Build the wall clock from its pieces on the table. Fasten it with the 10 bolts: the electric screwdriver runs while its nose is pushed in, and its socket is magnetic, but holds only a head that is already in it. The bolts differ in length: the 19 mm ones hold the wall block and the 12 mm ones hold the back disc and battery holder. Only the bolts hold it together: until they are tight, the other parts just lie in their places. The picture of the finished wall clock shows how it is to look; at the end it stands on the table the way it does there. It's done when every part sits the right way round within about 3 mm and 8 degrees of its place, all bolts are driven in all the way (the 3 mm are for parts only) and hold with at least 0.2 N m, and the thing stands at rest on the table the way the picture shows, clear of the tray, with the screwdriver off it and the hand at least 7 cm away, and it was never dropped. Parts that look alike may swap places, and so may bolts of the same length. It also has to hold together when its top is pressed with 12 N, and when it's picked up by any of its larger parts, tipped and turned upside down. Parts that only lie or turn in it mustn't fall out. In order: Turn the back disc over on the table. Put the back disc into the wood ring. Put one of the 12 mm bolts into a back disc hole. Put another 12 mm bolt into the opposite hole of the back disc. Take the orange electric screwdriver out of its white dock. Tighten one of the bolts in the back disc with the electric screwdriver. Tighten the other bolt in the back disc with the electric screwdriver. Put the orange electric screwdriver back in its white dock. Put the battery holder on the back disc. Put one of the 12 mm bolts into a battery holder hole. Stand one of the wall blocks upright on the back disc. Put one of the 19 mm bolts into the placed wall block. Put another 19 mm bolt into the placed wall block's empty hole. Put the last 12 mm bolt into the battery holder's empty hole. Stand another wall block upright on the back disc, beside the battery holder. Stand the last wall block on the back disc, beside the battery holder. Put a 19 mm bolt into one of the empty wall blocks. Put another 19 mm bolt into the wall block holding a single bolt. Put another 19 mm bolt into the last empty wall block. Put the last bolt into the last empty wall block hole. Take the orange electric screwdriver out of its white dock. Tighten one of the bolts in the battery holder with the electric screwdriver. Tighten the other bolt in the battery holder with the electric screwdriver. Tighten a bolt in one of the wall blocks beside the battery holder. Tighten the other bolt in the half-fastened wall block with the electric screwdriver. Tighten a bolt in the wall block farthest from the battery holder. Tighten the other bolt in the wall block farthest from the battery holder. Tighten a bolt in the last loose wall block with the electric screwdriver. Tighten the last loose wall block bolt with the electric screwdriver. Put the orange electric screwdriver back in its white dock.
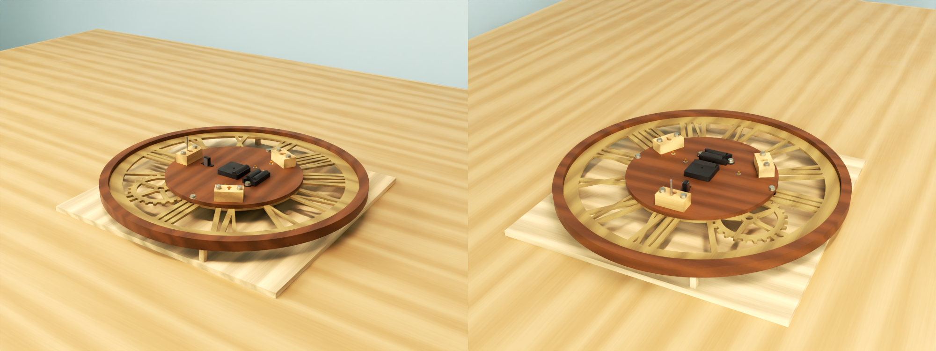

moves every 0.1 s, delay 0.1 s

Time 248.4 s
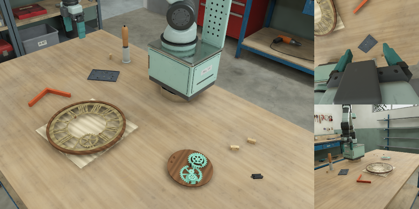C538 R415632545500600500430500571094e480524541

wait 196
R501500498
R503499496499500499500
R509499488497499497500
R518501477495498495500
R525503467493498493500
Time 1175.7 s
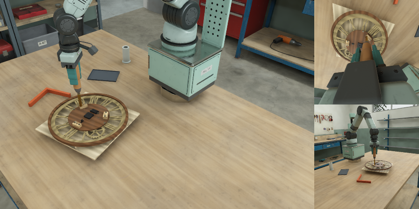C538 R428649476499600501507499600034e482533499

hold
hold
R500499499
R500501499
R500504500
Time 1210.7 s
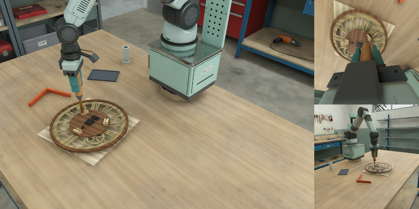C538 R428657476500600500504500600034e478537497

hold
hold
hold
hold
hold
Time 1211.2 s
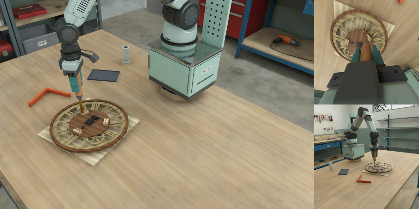C538 R428657476500600500504500600034e478537497

hold
hold
hold
hold
hold
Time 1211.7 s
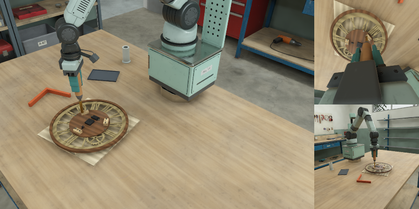C538 R428657476500600500504500600034e478537497

hold
hold
hold
hold
hold
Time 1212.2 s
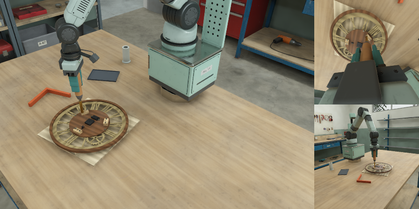C538 R428657476500600500504500600034e478537497

hold
hold
hold
hold
hold
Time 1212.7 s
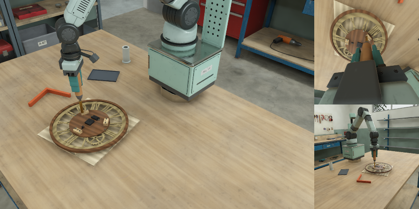C538 R428657476500600500504500600034e478537497

hold
hold
hold
hold
hold
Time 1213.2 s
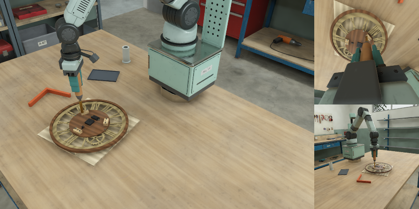C538 R428657476500600500504500600034e478537497

hold
hold
hold
hold
hold
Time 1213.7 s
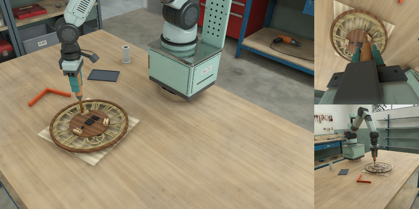C538 R428657476500600500504500600034e478537497

hold
hold
hold
hold
hold
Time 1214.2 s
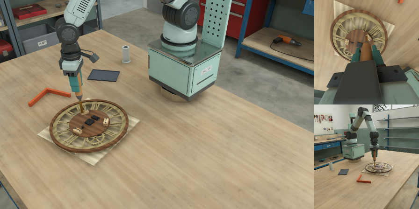C538 R428657476500600500504500600034e478537497

hold
hold
R500499500
hold
R500498500
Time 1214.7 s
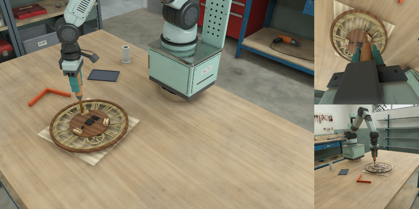C538 R428657476500600500504500600034e478537497

hold
R500497501
hold
hold
R499497500
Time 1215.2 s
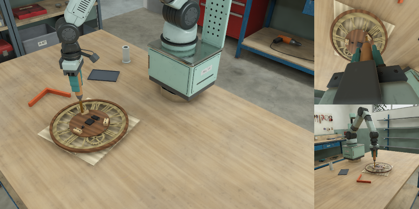C538 R428657476500600500504500600034e478537497

hold
hold
hold
hold
hold
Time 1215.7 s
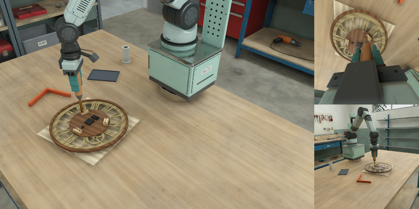C538 R428656476500600500504500600034e478537497

hold
hold
hold
hold
hold
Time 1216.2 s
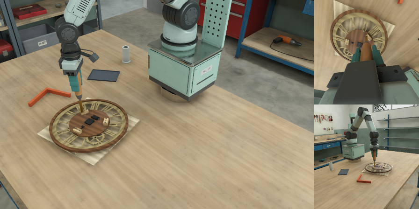C538 R428656476500600500504500600034e478536497

hold
hold
hold
hold
hold
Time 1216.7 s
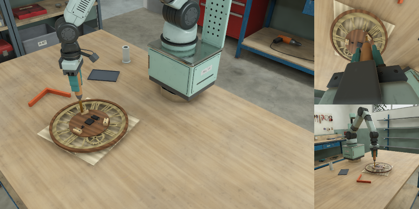C538 R428656476500600500504500600034e478536497

hold
hold
hold
hold
hold
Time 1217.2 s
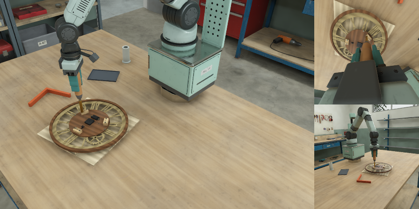C538 R428656476500600500504500600034e478536497

hold
hold
hold
hold
hold
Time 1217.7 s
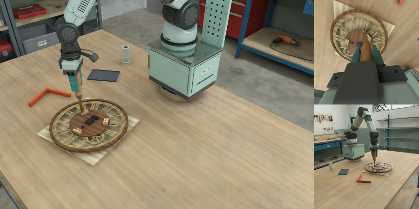C538 R428656476500600500504500600034e478536497

hold
hold
hold
hold
hold
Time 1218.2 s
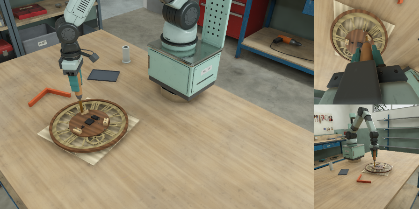C538 R428656476500600500504500600034e478536497

hold
hold
hold
hold
hold
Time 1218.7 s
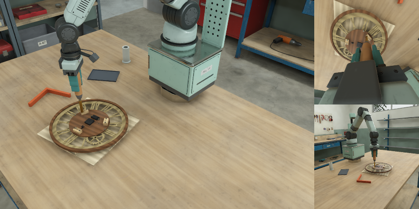C538 R428656476499600500504500600034e478537497

hold
hold
hold
hold
hold
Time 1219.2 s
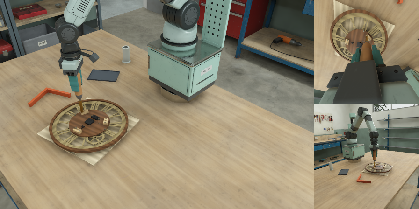C538 R428656476499600500504500600034e478537497

hold
hold
hold
hold
hold
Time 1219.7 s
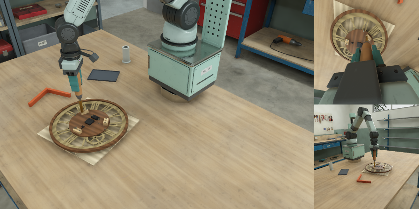C538 R428656476500600500504500600034e478537497

hold
hold
hold
hold
R500499500
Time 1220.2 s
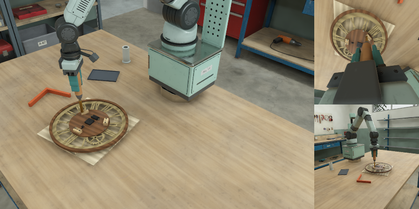C538 R428656476500600500504500600034e478537497

hold
R500500499
hold
R500499500
hold
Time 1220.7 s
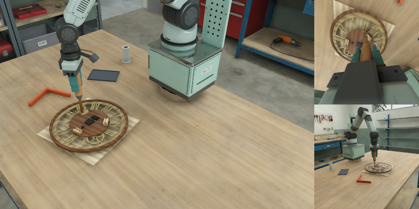C538 R428657476500600500504500600034e478537497

hold
hold
hold
hold
hold
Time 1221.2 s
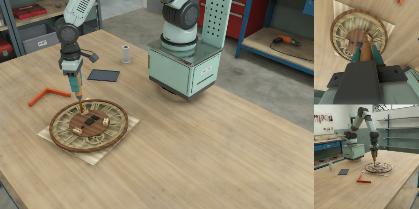C538 R428657476500600500504500600034e478537497

hold
hold
hold
hold
hold
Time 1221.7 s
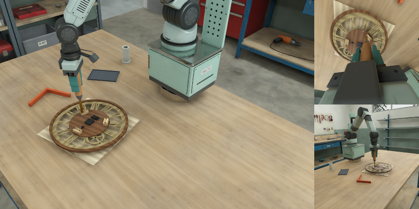C538 R428657476500600500504500600034e478537497

hold
hold
hold
hold
hold
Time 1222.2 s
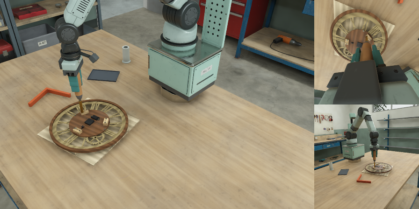C538 R428657476500600500504500600034e478537497

hold
hold
hold
hold
hold
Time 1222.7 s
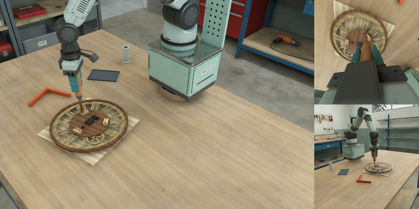C538 R428657476500600500504500600034e478537497

hold
hold
hold
hold
hold
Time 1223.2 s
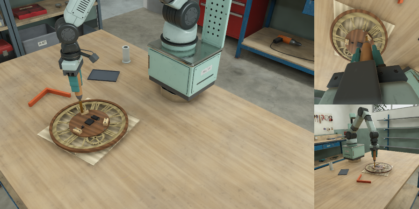C538 R428657476500600500504500600034e478537497

hold
hold
hold
hold
hold
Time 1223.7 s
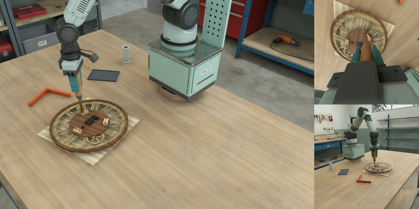C538 R428657476500600500504500600034e478537497

hold
hold
hold
hold
hold
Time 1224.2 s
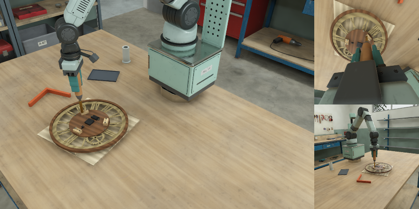C538 R428657476500600500504500600034e478537497

hold
hold
hold
hold
hold
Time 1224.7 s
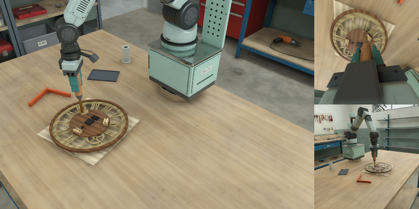C538 R428657476500600500504500600034e478537497

hold
hold
hold
hold
hold
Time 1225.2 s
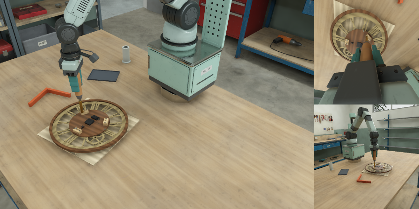C538 R428657476500600500504500600034e478537497

hold
hold
hold
hold
hold
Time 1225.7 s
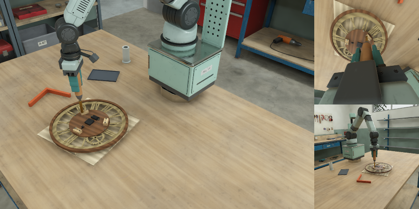C538 R428657476500600500504500600034e478537497

hold
hold
hold
hold
hold
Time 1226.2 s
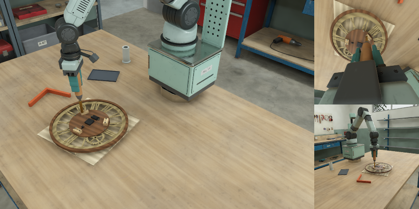C538 R428657476500600500504500600034e478537497

hold
hold
hold
hold
hold
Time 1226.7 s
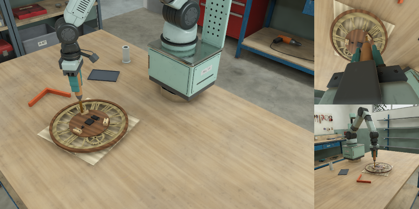C538 R428657476500600500504500600034e478537497

hold
hold
hold
hold
hold
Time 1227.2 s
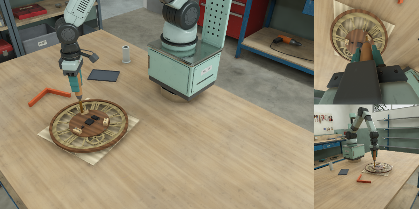C538 R428657476500600500504500600034e478537497

hold
hold
hold
hold
hold
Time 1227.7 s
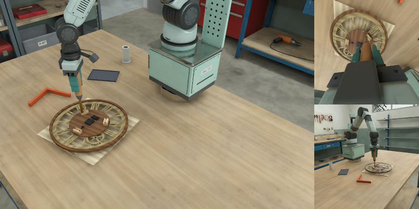C538 R428657476500600500504500600034e478537497

hold
hold
hold
hold
hold
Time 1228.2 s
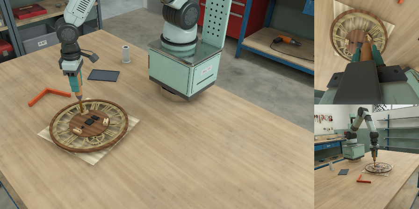C538 R428657476500600500504500600034e478537497

hold
hold
hold
hold
hold
